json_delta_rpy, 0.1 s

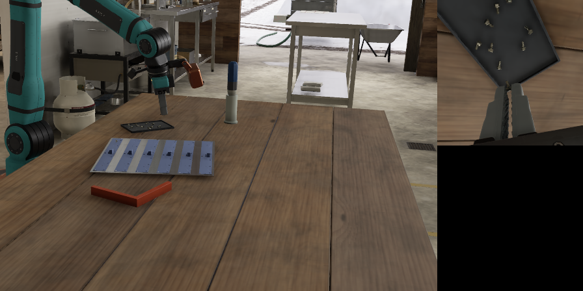R 566 -236 59, 13 12 -98, -17 98 10, 6. Base. Camera 667 -2103 502, 4 96 -29, 100 -3 3

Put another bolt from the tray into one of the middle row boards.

{"arm": {"position": {"x": -1.4, "y": -19.7, "z": -0.8}, "rotation": {"roll": 0.1, "pitch": -3.5, "yaw": -1.0}, "grip": 0.00}}
